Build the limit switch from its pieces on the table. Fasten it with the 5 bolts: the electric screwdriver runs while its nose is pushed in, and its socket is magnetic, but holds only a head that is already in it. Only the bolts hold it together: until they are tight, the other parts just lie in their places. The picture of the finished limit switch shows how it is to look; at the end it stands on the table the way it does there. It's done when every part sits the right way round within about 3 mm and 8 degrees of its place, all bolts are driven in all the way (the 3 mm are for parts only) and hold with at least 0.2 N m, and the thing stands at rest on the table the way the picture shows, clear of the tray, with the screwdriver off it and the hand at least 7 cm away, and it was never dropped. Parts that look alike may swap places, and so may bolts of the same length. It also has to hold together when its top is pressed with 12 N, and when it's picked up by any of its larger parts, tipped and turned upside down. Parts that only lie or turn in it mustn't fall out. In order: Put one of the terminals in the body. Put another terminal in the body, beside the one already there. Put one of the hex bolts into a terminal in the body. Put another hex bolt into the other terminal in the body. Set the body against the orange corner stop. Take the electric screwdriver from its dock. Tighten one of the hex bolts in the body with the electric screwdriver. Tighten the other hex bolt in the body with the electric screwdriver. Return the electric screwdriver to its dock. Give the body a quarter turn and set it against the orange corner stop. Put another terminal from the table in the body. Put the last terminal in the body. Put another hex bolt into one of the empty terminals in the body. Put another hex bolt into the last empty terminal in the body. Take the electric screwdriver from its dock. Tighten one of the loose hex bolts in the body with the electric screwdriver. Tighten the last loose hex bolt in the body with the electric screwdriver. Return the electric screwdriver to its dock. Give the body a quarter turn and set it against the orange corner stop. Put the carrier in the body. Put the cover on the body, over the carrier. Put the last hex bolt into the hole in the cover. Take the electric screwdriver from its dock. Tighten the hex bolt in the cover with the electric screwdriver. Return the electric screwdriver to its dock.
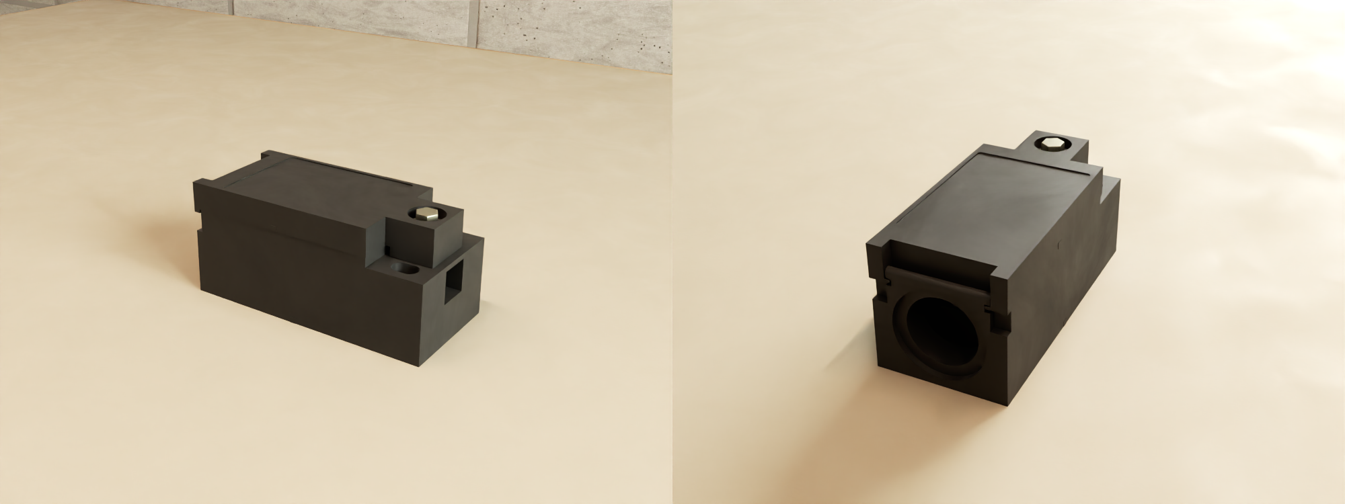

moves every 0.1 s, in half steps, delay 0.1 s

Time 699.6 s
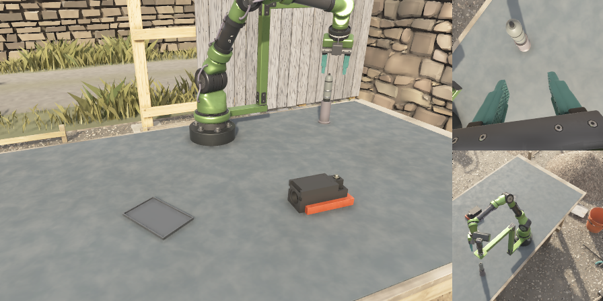C525 R594567556510594532594501467060e514502516

R526506596509546492500
R521518581509536492500
R514534557508526494500
R506552526505514496500
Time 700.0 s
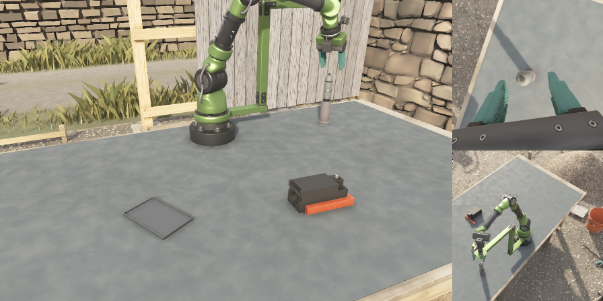C525 R599568576526591533578500437060e515500526

R501560507e520510493
R498562501
R499554498499500498500
R499540498
